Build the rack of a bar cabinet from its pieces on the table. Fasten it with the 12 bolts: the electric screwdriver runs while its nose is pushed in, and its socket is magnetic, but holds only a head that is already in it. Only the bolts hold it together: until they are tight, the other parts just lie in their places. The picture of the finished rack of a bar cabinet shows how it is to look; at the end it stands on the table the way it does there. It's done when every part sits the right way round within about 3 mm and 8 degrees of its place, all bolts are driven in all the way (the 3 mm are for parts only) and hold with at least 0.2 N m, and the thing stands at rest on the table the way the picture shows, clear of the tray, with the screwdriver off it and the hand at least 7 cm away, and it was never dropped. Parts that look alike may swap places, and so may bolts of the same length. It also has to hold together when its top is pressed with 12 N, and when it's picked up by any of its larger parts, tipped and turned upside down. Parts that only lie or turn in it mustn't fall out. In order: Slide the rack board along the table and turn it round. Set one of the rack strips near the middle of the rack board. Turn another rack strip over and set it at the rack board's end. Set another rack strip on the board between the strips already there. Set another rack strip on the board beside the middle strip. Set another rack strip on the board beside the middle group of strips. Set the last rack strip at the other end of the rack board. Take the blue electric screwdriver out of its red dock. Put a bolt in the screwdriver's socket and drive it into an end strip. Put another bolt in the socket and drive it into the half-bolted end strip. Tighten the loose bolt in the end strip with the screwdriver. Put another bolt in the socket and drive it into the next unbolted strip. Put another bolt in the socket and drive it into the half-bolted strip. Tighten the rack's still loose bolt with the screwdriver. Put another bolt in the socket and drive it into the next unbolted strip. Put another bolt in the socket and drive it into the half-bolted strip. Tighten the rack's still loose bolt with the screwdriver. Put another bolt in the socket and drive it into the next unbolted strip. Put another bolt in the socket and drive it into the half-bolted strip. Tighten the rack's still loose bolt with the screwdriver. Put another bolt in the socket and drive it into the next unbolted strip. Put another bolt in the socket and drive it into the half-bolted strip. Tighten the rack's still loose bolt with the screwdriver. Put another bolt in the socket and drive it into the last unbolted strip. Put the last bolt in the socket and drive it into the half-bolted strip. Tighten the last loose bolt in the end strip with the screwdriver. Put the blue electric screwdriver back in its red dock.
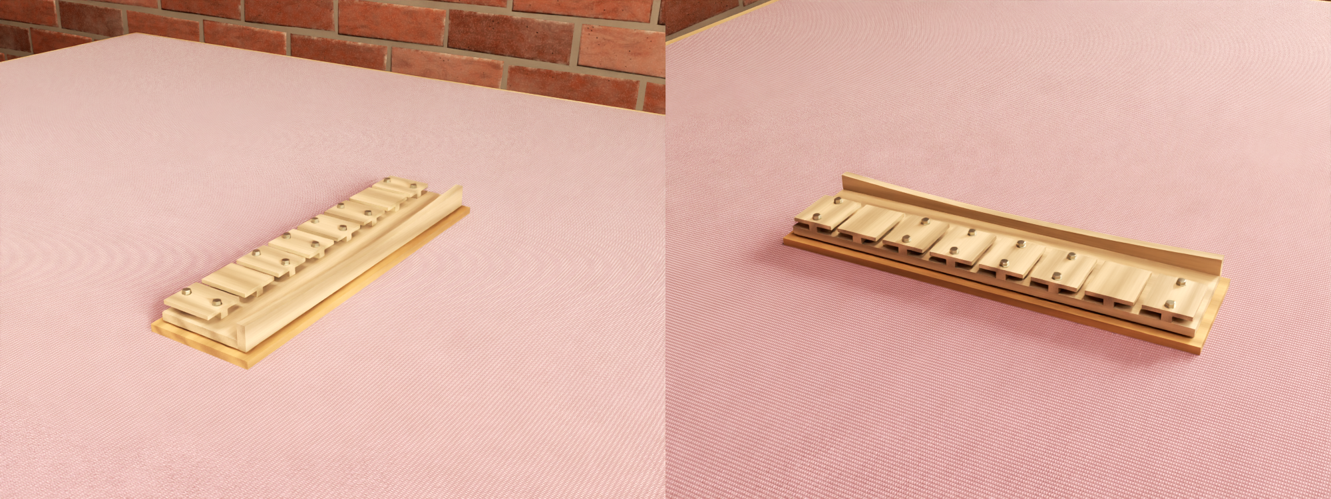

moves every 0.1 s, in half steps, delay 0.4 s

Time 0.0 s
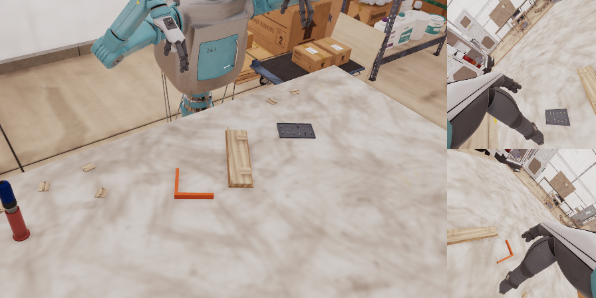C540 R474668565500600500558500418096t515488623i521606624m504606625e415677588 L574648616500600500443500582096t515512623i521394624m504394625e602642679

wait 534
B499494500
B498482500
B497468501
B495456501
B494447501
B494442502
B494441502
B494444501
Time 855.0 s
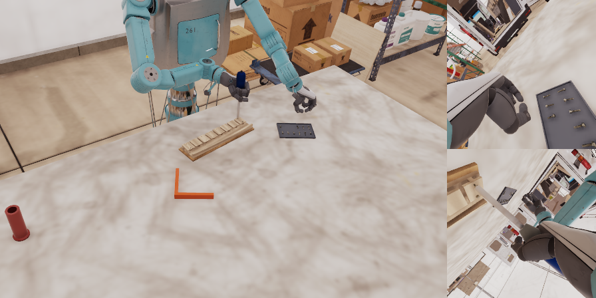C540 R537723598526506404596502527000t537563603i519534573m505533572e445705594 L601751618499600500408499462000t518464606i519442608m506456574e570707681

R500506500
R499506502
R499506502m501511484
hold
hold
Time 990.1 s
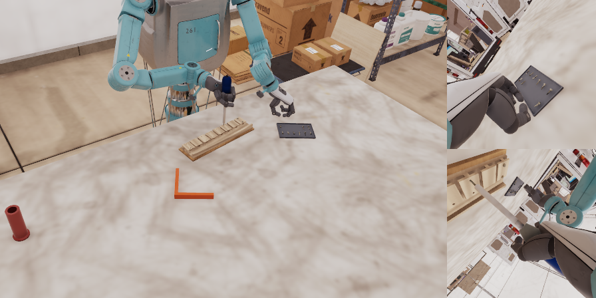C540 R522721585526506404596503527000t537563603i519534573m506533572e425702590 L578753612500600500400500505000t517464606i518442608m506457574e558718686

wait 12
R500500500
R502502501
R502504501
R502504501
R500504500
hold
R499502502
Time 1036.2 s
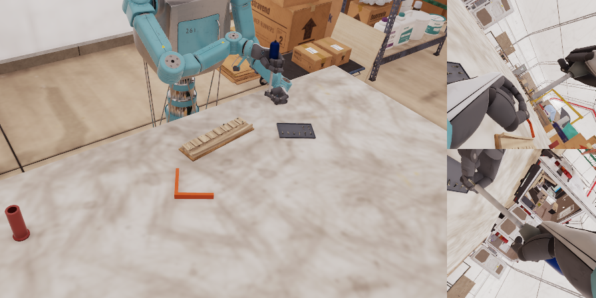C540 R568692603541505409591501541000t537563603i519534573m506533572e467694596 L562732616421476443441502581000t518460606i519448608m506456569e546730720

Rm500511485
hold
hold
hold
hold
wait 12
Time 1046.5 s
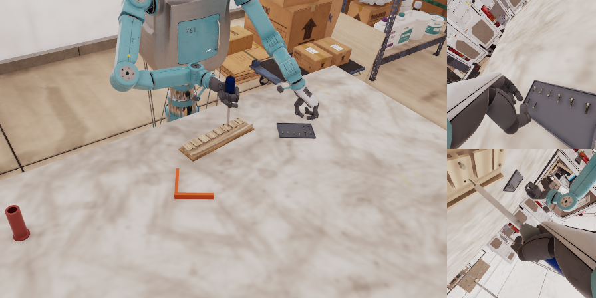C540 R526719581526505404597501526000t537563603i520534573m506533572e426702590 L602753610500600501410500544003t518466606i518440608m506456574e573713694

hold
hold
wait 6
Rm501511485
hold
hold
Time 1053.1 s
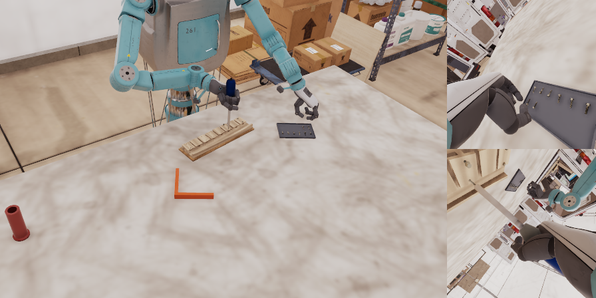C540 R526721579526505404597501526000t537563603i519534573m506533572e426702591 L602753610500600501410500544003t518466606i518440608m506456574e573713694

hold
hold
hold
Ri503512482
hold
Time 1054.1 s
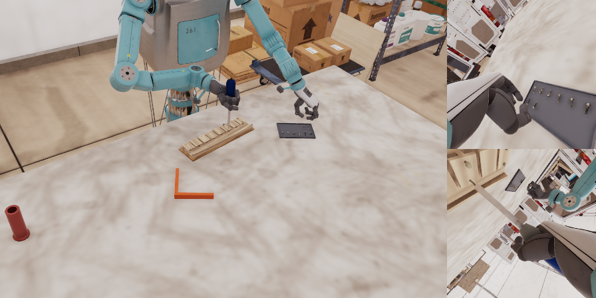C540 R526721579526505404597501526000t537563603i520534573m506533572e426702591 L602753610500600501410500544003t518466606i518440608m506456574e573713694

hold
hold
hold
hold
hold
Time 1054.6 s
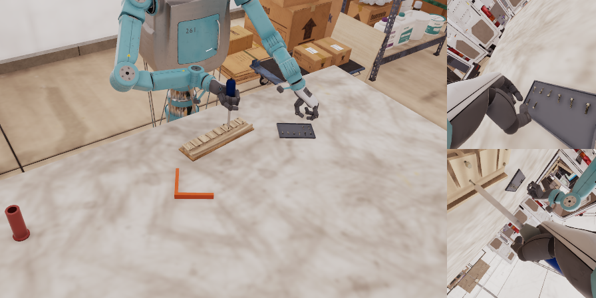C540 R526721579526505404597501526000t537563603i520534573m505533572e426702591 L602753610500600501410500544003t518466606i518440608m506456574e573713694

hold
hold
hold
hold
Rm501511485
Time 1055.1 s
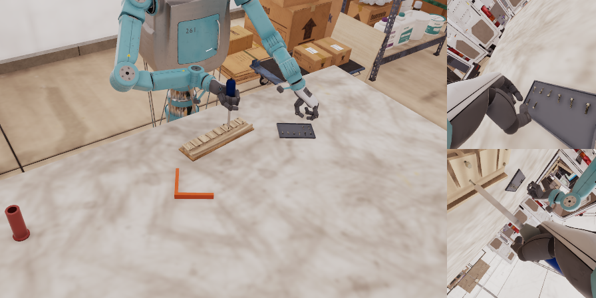C540 R526721579526505404597501526000t537563603i520534573m505533572e426702591 L602753610500600501410500544003t518466606i518440608m506456574e573713694

hold
hold
hold
Rm500511485
hold
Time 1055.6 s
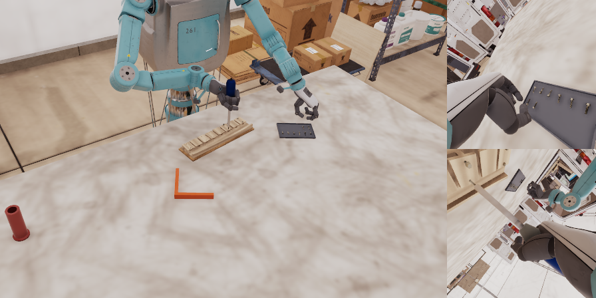C540 R526721579526505404597501526000t537563603i520534573m505533572e426702591 L602753610500600501410500544003t518466606i518440608m506456574e573713694

hold
Ri502513482
hold
hold
hold
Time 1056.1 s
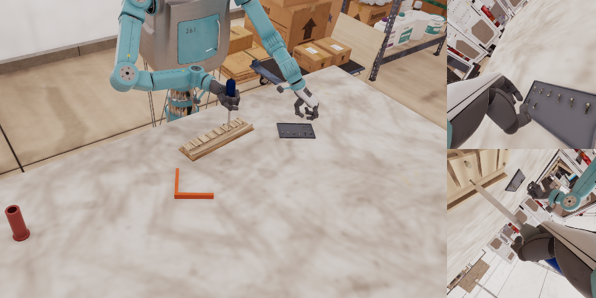C540 R526721579526505404597501526000t537563603i520534573m506533572e426702591 L602753610500600501410500544003t518466606i518440608m506456574e573713694

hold
hold
hold
hold
hold
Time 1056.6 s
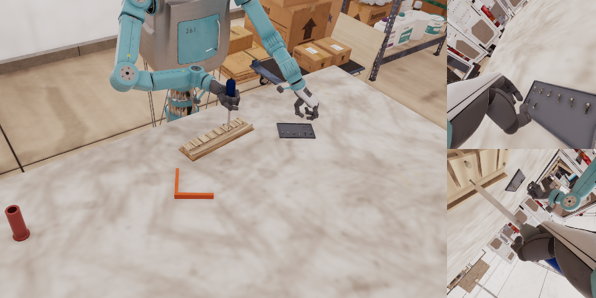C540 R526721579526505404597501526000t537563603i519534573m506533572e426702591 L602753610500600501410500544003t518466606i518440608m506456574e573713694

hold
hold
Rm499511485
hold
hold
Rm500511485
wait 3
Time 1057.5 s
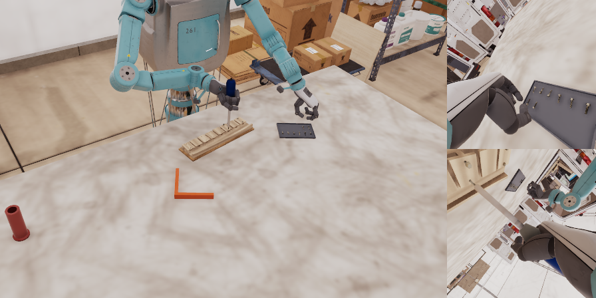C540 R526721579526505404597501526000t537563603i519534573m505533572e426702591 L602753610500600501410500544003t518466606i518440608m506456574e573713694

hold
hold
hold
Rm501511485
hold
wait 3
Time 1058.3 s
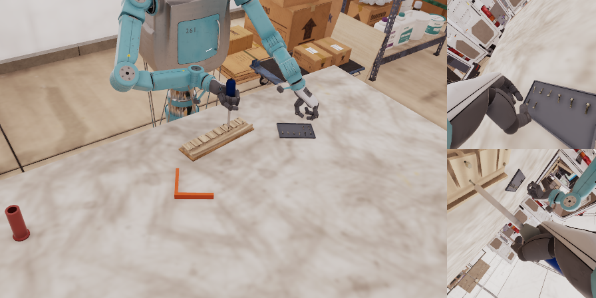C540 R526721579526505404597501526000t537563603i519534573m505533572e426702591 L602753610500600501410500544003t518466606i518440608m506456574e573713694

hold
Rm500511485
hold
hold
hold
hold
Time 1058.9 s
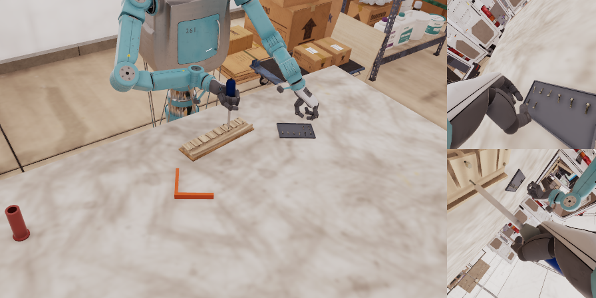C540 R526721579526505404597501526000t537563603i519534573m506533572e426702591 L602753610500600501410500544003t518466606i518440608m506456574e573713694

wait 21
R499500502
R501502503i503512482
R501504503
R501504503
R500504500e502496497
Rm499511485
R500502500
R500502500
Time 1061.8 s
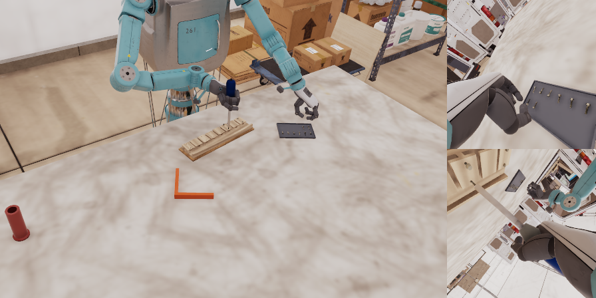C540 R526722580526505404597501526000t537563603i520534573m506533572e426703591 L602753610500600501410500544003t518466606i518440608m506456574e573713694

Rm500511485
R500502500
hold
R502504501
hold
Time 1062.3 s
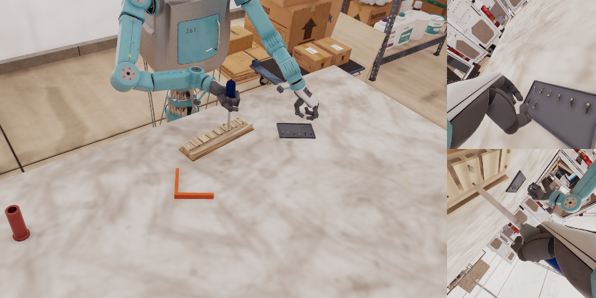C540 R526723580526505404597501526000t537563603i520534573m505533572e426703591 L602753610500600501410500544003t518466606i518440608m506456574e573713694

R500506500
R498508499
hold
R500508500m501511485
hold
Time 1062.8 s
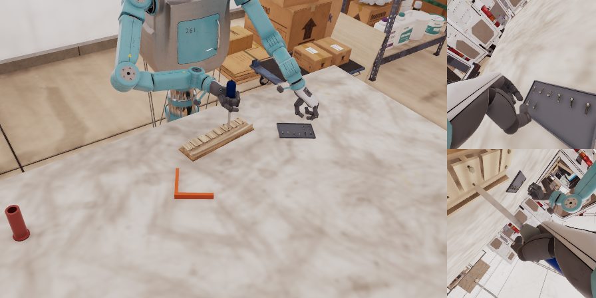C540 R527723580526505404597501526000t537563603i520534573m505533572e426703591 L602753610500600501410500544003t518466606i518440608m506456574e573713694

R499508502
hold
hold
hold
hold
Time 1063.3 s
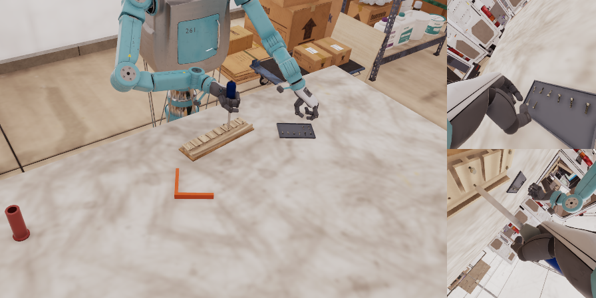C540 R527724579526506404596501526000t537563603i520534573m506533572e426703591 L602753610500600501410500544003t518466606i518440608m506456574e573713694

hold
Ri502513482
hold
hold
hold
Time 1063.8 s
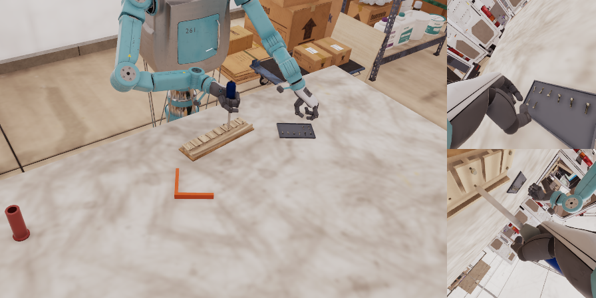C540 R527724580526506404596501526000t537563603i520534573m506533572e426703591 L602753610500600501410500544003t518466606i518440608m506456574e573713694

R499504502m500511485
R499502502
R500500500
R500500500
R500500500
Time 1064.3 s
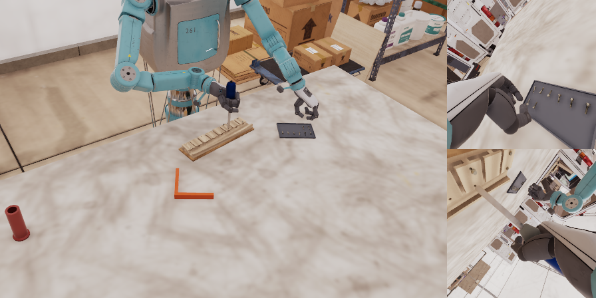C540 R527724580526506404596501526000t537563603i519534573m506533572e426703591 L602753610500600501410500544003t518466606i518440608m506456574e573713694

hold
hold
hold
hold
hold
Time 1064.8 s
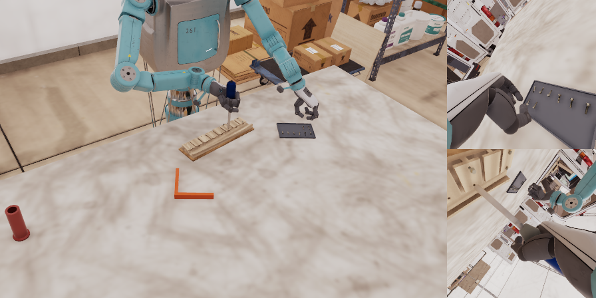C540 R527723580526506404596502526000t537563603i519534573m505533572e426703591 L602753610500600501410500544003t518466606i518440608m506456574e573713694

hold
hold
hold
hold
R499504502
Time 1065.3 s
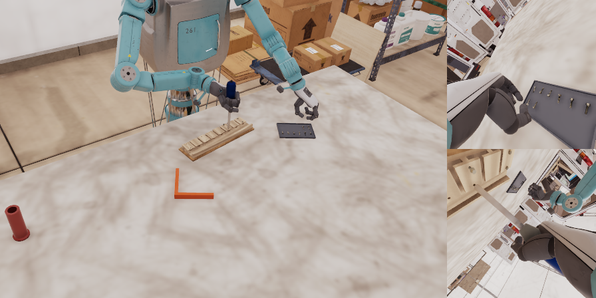C540 R527723580526506404596501526000t537563603i519534573m505533572e426703591 L602753610500600501410500544003t518466606i518440608m506456574e573713694

hold
R499506502
R500506500
R500506500
R500506500i503513483
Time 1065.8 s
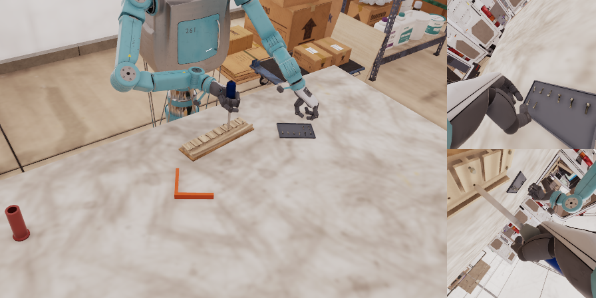C540 R526723580526506404596501526000t537563603i519534573m505533572e426703591 L602753610500600501410500544003t518466606i518440608m506456574e573713694

hold
R499506502
R499506502m501511485
hold
hold
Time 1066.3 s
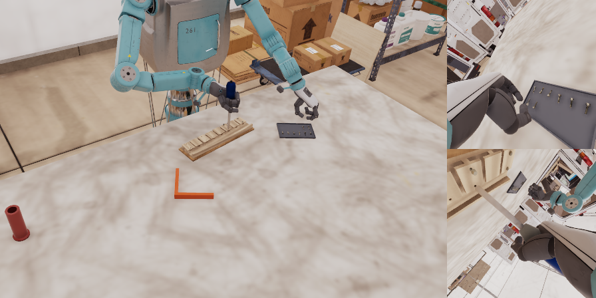C540 R526724580526506404596501526000t537563603i519534573m505533572e426703591 L602753610500600501410500544003t518466606i518440608m506456574e573713694

R499508502
hold
hold
hold
Rm500511485
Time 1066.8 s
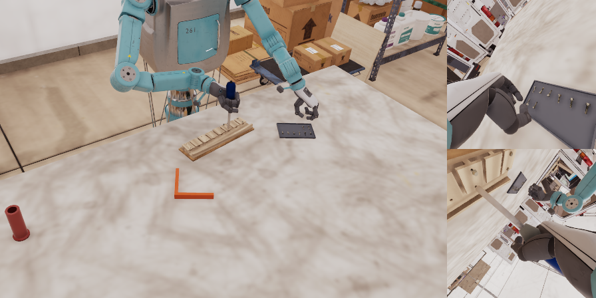C540 R526724580526506404596501526000t537563603i519534573m506533572e426703591 L602753610500600501410500544003t518466606i518440608m506456574e573713694

Ri503512482
R500508500
hold
hold
hold
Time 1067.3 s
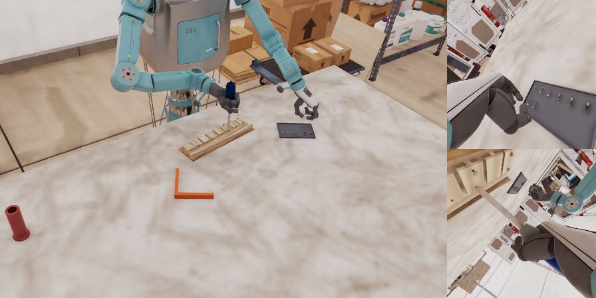C540 R526724580526506404596501526000t537563603i519534573m506533572e426703591 L602753610500600501410500544003t518466606i518440608m506456574e573713694

R499508502
hold
hold
hold
R499508502
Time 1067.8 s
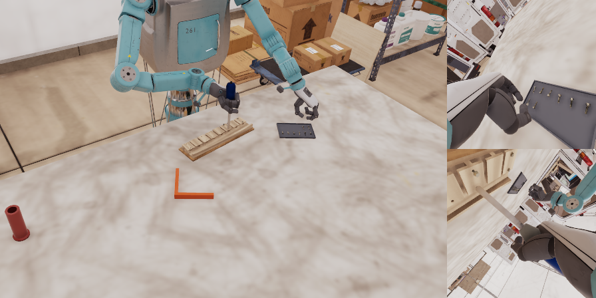C540 R526725580526506404596501526000t537563603i520534573m505533572e426703591 L602753610500600501410500544003t518466606i518440608m506456574e573713694

hold
hold
hold
hold
hold
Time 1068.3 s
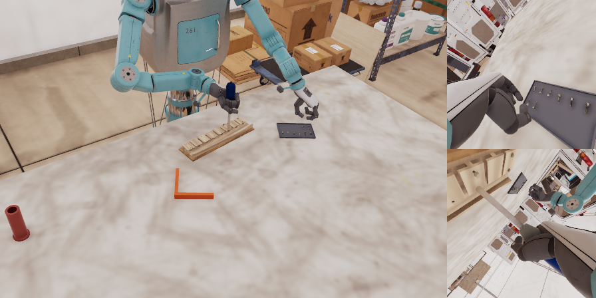C540 R526725580526506404596501526000t537563603i520534573m505533572e426703591 L602753610500600501410500544003t518466606i518440608m506456574e573713694

hold
R500506500i502512482
hold
hold
hold
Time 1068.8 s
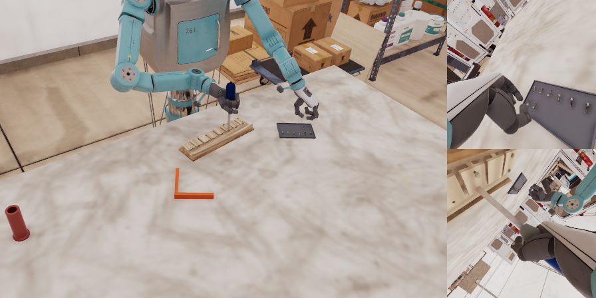C540 R526725580526506404596501526000t537563603i520534574m505533573e426704591 L602753610500600501410500544003t518466606i518440608m506456574e573713694

R499506502
hold
hold
hold
hold
